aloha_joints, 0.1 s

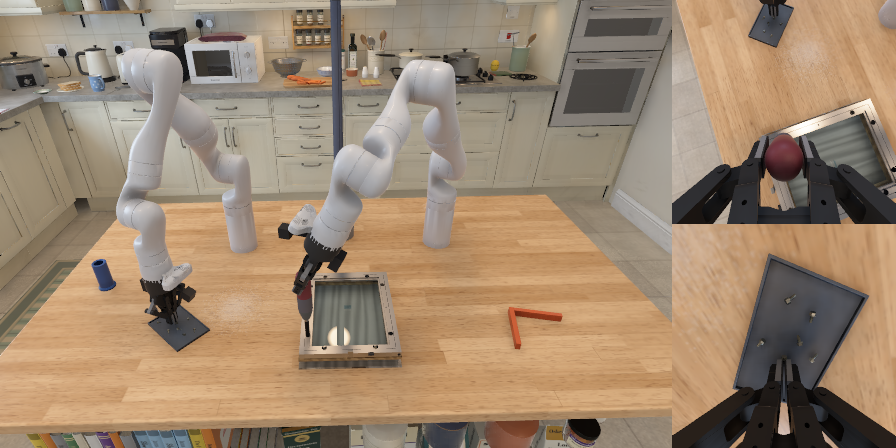R joints -16 37 5 118 -8 25 95, 424 -458 28, 0 0 -100, 93 -38 0, 2. L joints 29 44 -2 63 -25 70 -93, 525 -91 218, -15 -40 -91, -94 34 1, 34. Camera 1246 -21 798, -86 1 -52, 2 100 -2
[0.511, 0.767, -0.031, 1.101, -0.440, 1.229, -1.619, 0.40, -0.274, 0.646, 0.094, 2.063, -0.136, 0.436, 1.652, 0.02]

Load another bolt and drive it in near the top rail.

[0.509, 0.774, -0.034, 1.125, -0.443, 1.198, -1.605, 0.01, -0.273, 0.648, 0.095, 2.063, -0.136, 0.434, 1.652, 0.00]
